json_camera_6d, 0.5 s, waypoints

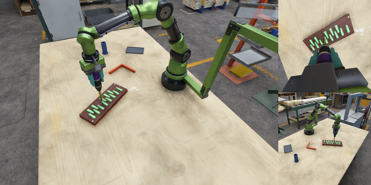R -201 -56 720, -2 69 72, 77 -46 46, 37. Camera 1430, 1 -70 -72
{"arm": {"position": [-0.201, -0.056, 0.720], "rotation": [-0.644, -0.560, 0.522, 0.765, -0.455, 0.455], "gripper": 0.037}}

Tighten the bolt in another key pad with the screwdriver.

{"arm": {"position": [-0.198, -0.054, 0.724], "rotation": [-0.661, -0.548, 0.512, 0.750, -0.468, 0.467], "gripper": 0.027}}
